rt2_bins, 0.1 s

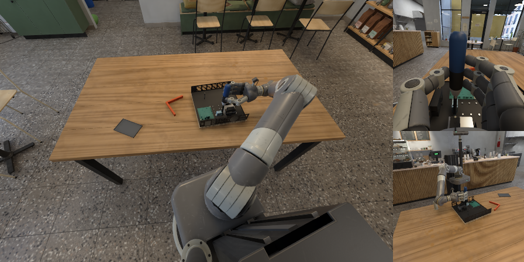R 532 -262 173, 18 98 -1, 98 -18 -2, 26, tips 0 -29 175, 30 20 177, 0 20 178, -30 20 178. Base. Head -21 57. Camera 5 131 781, 51 -20 -84, -37 -93 0

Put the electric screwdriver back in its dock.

0 128 128 128 128 128 128 237 128 128 128 128 128 128 128 128 128 128 128 128 128 128 128 128 128
